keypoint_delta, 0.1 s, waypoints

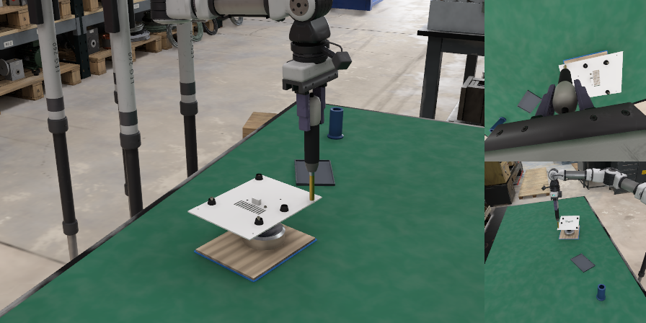R 128 402 1104, 6 100 1, -67 4 -74, 34. Base. Camera 670, 0 40 92, 100 1 0

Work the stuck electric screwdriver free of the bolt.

R500512500491499498504499512 B500500500
